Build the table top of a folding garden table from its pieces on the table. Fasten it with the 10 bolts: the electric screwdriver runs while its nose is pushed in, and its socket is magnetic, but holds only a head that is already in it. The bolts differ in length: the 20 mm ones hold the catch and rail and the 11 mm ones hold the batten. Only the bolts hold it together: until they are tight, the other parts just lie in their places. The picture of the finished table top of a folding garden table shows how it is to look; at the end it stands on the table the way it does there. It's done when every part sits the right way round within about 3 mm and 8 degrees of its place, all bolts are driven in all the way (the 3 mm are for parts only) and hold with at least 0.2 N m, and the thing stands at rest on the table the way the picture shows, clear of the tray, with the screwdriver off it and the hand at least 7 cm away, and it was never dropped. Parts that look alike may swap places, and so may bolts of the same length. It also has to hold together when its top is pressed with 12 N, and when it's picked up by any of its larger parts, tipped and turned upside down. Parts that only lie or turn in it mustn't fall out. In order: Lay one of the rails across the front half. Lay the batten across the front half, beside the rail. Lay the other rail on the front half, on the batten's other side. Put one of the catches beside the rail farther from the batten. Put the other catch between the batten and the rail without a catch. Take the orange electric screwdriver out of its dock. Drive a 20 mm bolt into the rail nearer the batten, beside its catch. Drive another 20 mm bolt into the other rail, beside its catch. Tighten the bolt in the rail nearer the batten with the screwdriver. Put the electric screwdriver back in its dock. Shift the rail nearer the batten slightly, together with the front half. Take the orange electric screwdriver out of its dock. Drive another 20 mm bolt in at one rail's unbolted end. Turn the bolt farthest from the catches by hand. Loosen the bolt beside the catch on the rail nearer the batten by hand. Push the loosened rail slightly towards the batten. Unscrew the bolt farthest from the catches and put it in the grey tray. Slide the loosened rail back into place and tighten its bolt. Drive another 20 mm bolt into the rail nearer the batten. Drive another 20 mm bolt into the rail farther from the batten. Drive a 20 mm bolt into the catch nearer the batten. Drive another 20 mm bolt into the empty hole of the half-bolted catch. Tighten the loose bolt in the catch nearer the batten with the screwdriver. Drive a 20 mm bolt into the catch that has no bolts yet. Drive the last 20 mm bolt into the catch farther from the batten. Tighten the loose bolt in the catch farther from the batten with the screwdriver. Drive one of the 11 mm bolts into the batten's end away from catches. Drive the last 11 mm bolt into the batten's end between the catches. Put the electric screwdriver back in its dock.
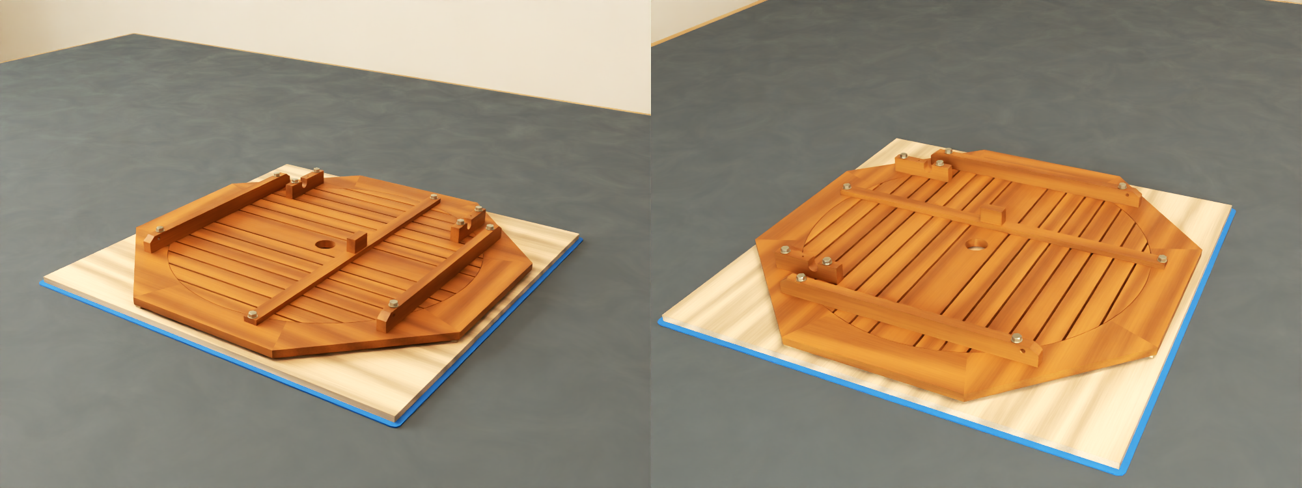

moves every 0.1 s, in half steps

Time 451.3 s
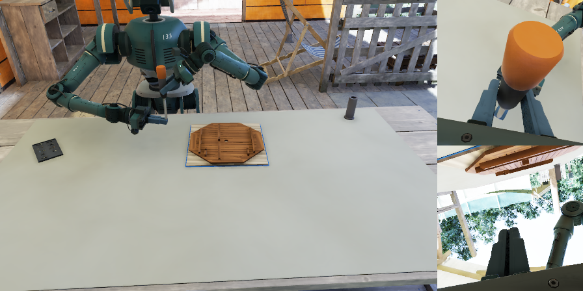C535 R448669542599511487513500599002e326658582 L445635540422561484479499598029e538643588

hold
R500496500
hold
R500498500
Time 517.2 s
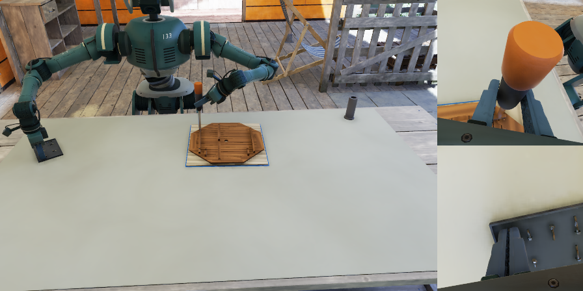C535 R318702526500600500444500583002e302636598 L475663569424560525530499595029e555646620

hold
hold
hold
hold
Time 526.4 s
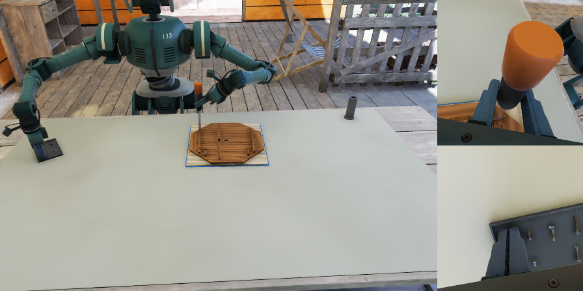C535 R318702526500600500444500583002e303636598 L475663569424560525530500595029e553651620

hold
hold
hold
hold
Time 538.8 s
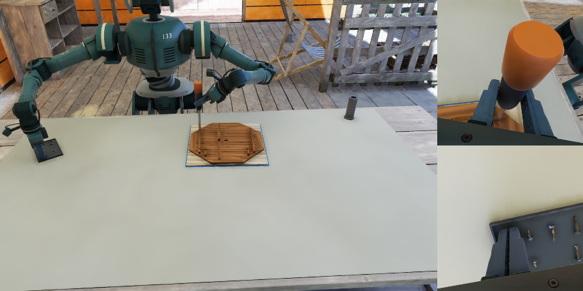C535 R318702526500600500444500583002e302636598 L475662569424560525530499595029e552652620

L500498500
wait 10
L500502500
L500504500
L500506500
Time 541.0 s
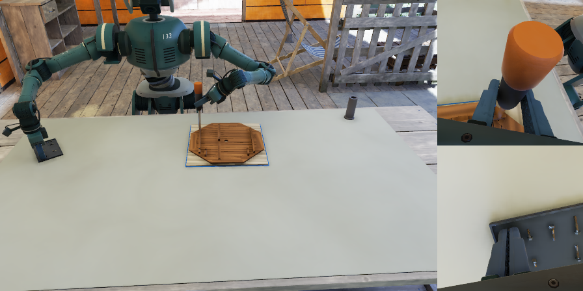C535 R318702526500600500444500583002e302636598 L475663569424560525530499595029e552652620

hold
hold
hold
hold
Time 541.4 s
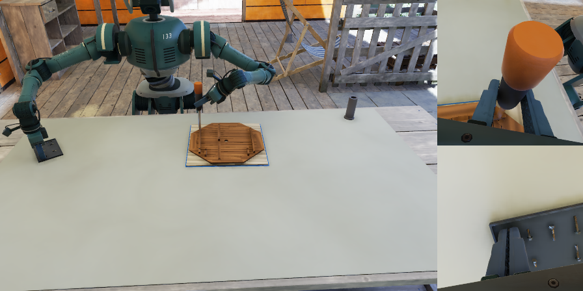C535 R318702526500600500444500583002e302636598 L475663569424560525530499595029e552652620

L500508500
hold
hold
hold
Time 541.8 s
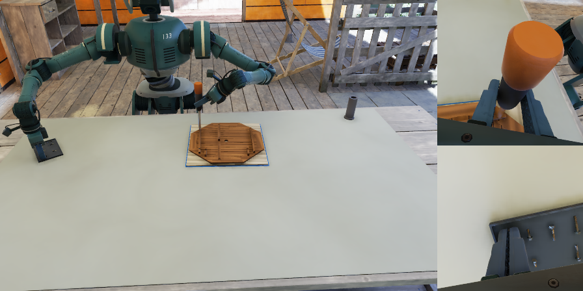C535 R318702526500600500444500583002e302636598 L475663569424560525530499595029e552652620

hold
hold
hold
hold
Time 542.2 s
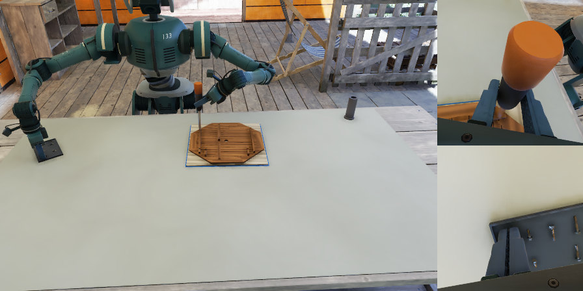C535 R318702526500600500444500583002e302636598 L475663569424560525530499595029e552652620

hold
hold
hold
hold
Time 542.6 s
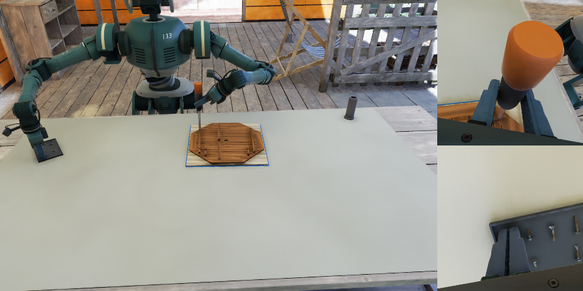C535 R318702526500600500444500583002e302636598 L475663569424560525530499595029e552652620

hold
hold
hold
hold
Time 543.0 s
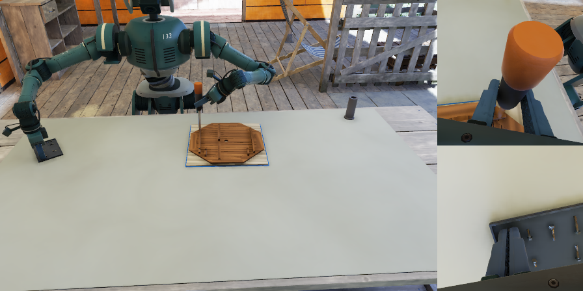C535 R318702526500600500444500583002e302636598 L475663569424560525530499595029e552652620

hold
hold
hold
hold
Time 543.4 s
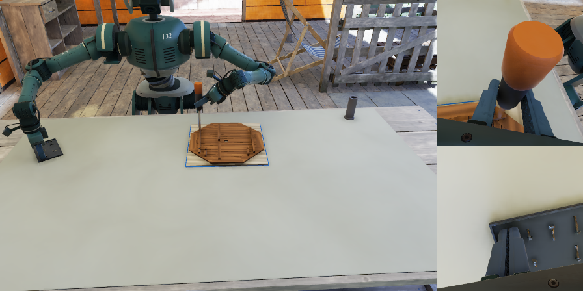C535 R318702526500600500444500583002e302636598 L475663569424560525530499595029e552652620

hold
hold
hold
hold
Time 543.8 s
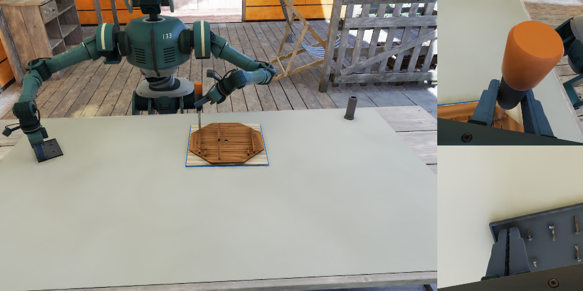C535 R318702526500600500444500583002e302636598 L475663569424560525530499595029e552652620

hold
hold
hold
hold
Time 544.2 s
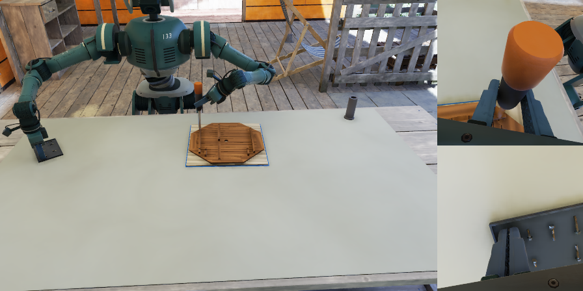C535 R318702526500600500444500583002e302636598 L475663569424560525530499595029e552652620

hold
hold
hold
hold
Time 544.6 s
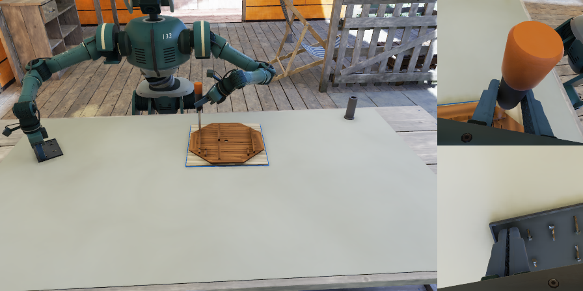C535 R318702526500600500444500583002e302636598 L475663569424560525530499595029e552652620

hold
hold
hold
L500508498
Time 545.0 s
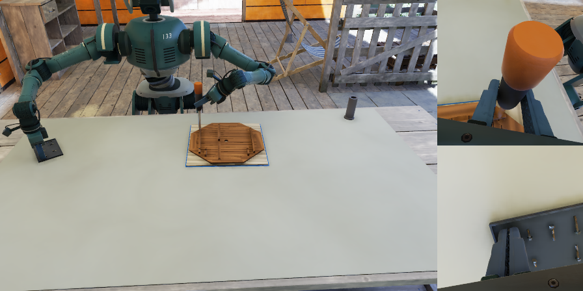C535 R318702526500600500444500583002e302636598 L475663569424560525530499595029e552652620

hold
hold
L500506500
L502506502
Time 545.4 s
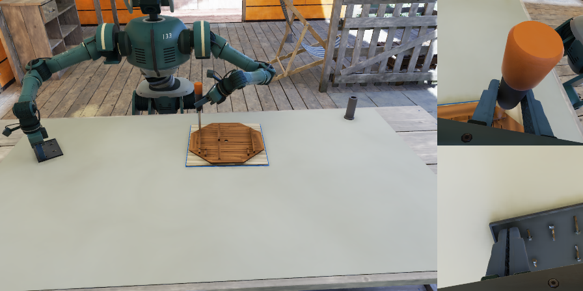C535 R318702526500600500444500583002e302636598 L475663569424560525530499595029e552652620

L502508502
L500508502
hold
L498508502
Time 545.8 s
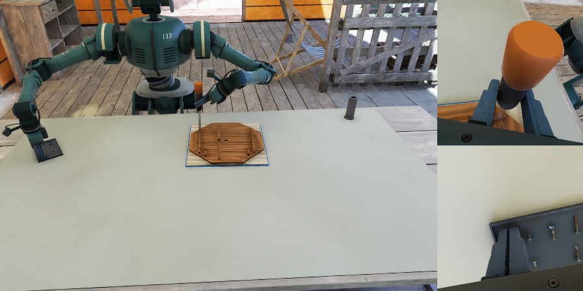C535 R318702526500600500444500583002e302636598 L475663569424560524530500595029e552652620

hold
L498508502
hold
L496508500
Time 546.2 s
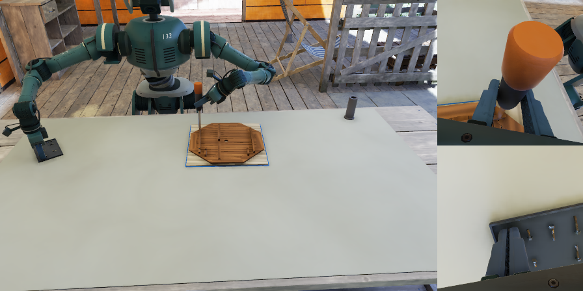C535 R318702526500600500444500583002e302636598 L475663569424560524530500595029e552652620

hold
L498506498
L500508498
L500508498
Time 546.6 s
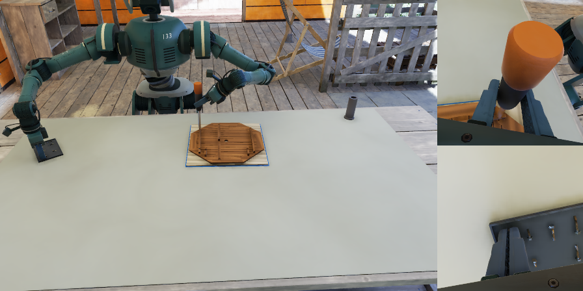C535 R318702526500600500444500583002e302636598 L475663569424560525530499595029e552652620

hold
L500506500
L500508502
L500508502
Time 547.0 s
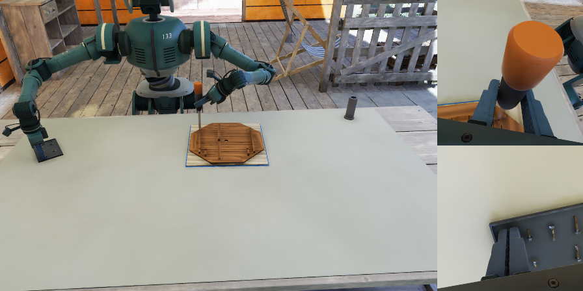C535 R318702526500600500444500583002e302636598 L475663569424560525530499595029e552652620

hold
hold
hold
hold
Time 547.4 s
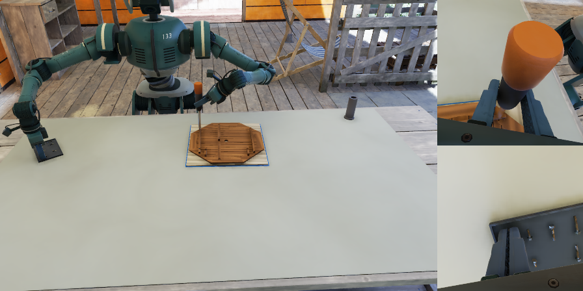C535 R318702526500600500444500583002e302636598 L475663569424560525530499595029e552652620

hold
hold
hold
hold
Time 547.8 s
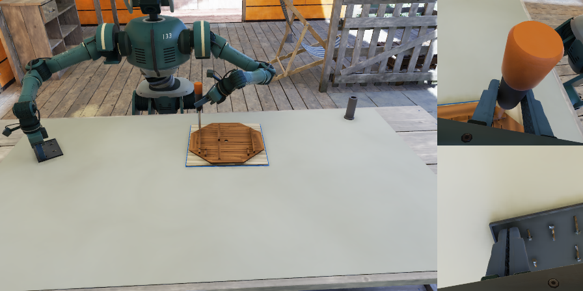C535 R318702526500600500444500583002e302636598 L475663569424560525530499595029e552652620

hold
hold
hold
hold
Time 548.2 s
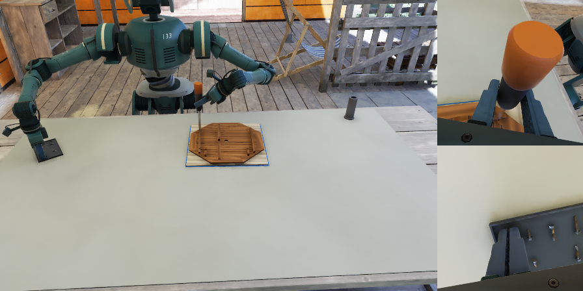C535 R318702526500600500444500583002e302636598 L475663569424560525530499595029e552652620

hold
hold
hold
hold
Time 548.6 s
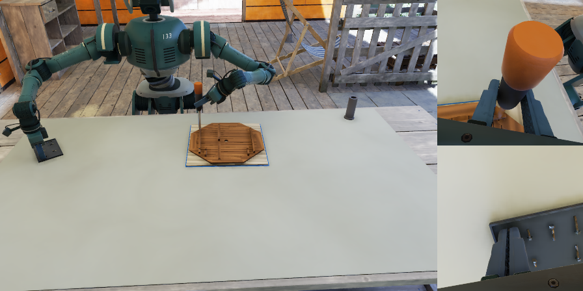C535 R318702526500600500444500583002e302636598 L475663569424560525530499595029e552652620

hold
hold
hold
hold
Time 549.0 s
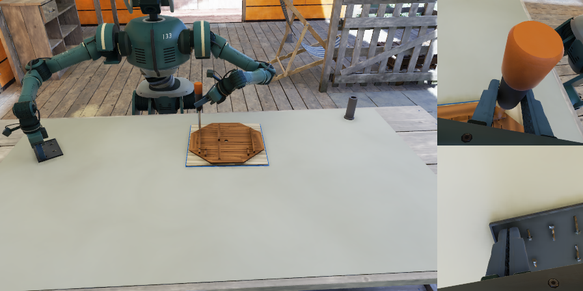C535 R318702526500600500444500583002e302636598 L475663569424560525530499595029e552652620

hold
hold
hold
hold
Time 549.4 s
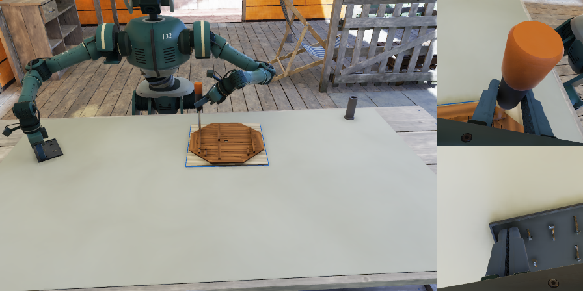C535 R318702526500600500444500583002e302636598 L475663569424560525530499595029e552652620

hold
hold
hold
hold
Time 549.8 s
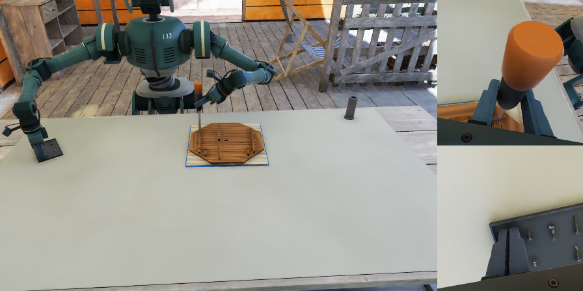C535 R318702526500600500444500583002e302636598 L475663569424560525530499595029e552652620

hold
hold
hold
hold
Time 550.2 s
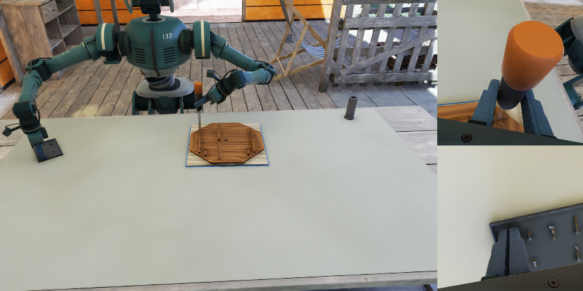C535 R318702526500600500444500583002e302636598 L475663569424560525530499595029e552652620

L500508498
L500508496
hold
L502508500
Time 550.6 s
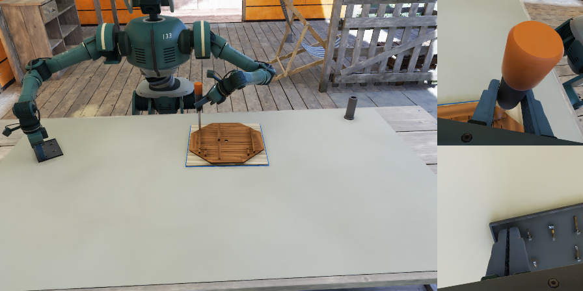C535 R318702526500600500444500583002e302636598 L475663569424560525530499595029e552652620

hold
L502506502
L502508504
L500508504
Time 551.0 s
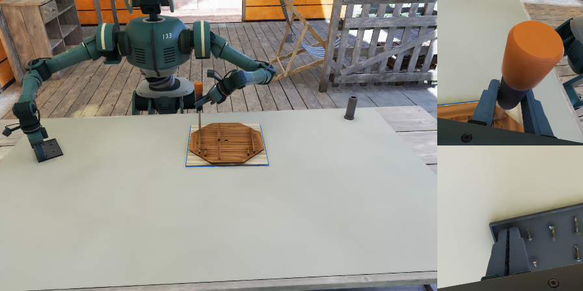C535 R318702526500600500444500583002e302636598 L475663569423559524530500595029e552652621

L498508504
L496508504
L496508502
L496508500
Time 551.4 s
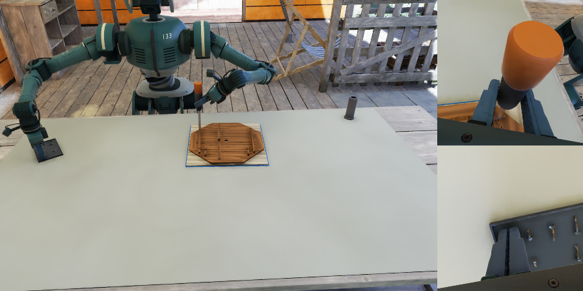C535 R318702526500600500444500583002e302636598 L475663569424560524530500595029e552652621

L496508500
L496508498
hold
L498506496
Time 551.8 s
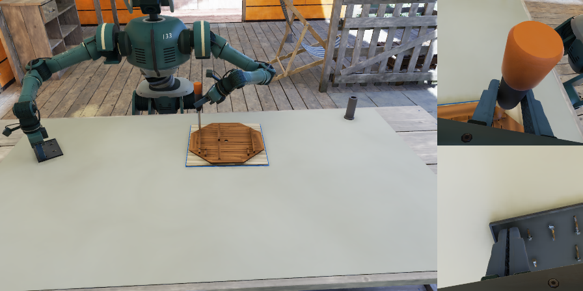C535 R318702526500600500444500583002e302636598 L475663569424561525530499595029e552652620

L500506496
L502508498
L500508500
L500508502
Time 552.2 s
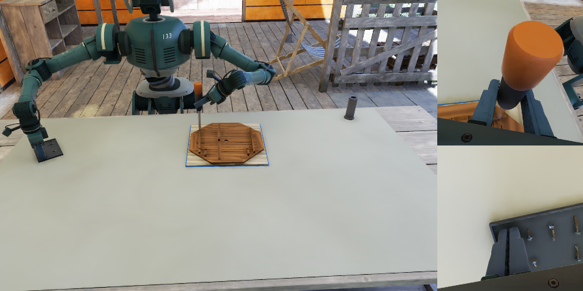C535 R318702526500600500444500583002e302636598 L475663569424560525530499595029e552652620

hold
hold
hold
hold
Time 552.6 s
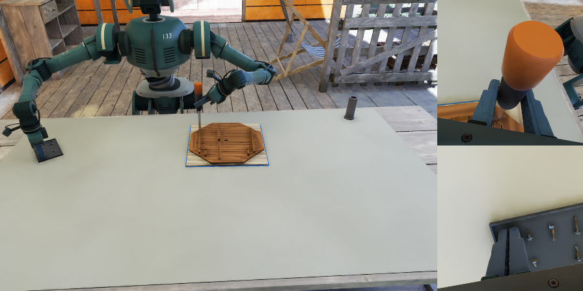C535 R318702526500600500444500583002e302636598 L475663569424560525530499595029e552652620

hold
hold
hold
hold
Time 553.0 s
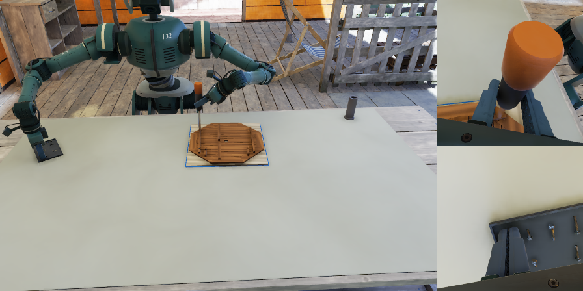C535 R318702526500600500444500583002e302636598 L475663569424560525530499595029e552652620

hold
hold
hold
hold
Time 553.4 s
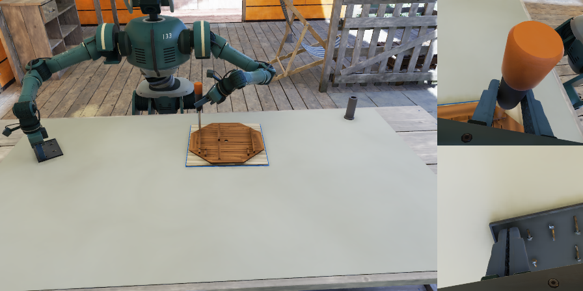C535 R318702526500600500444500583002e302636598 L475663569424560525530499595029e552652620

hold
hold
hold
hold
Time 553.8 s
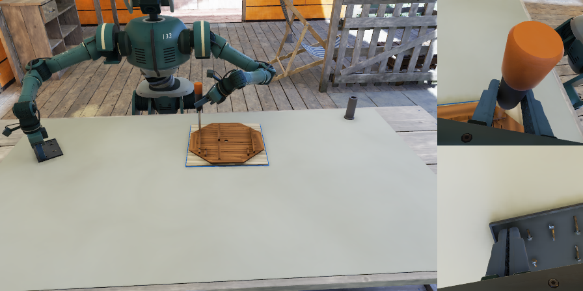C535 R318702526500600500444500583002e302636598 L475663569424560525530499595029e552652620

hold
hold
hold
hold
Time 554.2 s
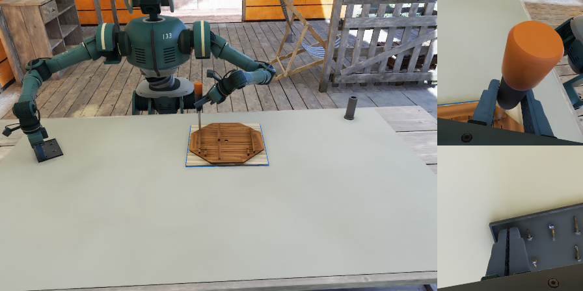C535 R318702526500600500444500583002e302636598 L475663569424560525530499595029e552652620

hold
hold
hold
hold
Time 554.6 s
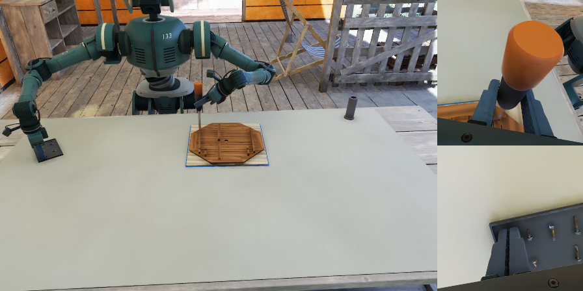C535 R318702526500600500444500583002e302636598 L475663569424560525530499595029e552652620

hold
hold
hold
hold
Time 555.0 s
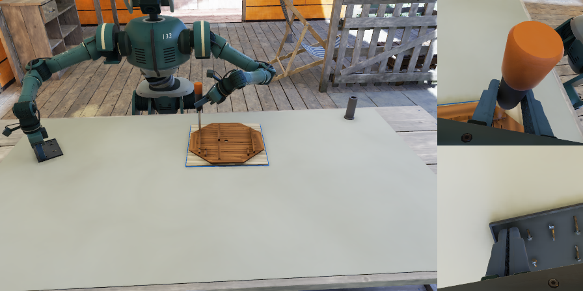C535 R318702526500600500444500583002e302636598 L475663569424560525530499595029e552652620

hold
hold
hold
hold
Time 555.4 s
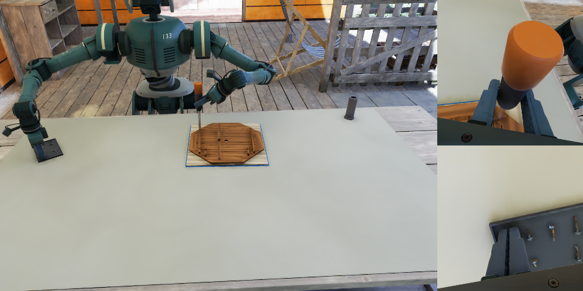C535 R318702526500600500444500583002e302636598 L475663569424560525530499595029e552652620

L500506502
L500504502
L498500500
L500492500
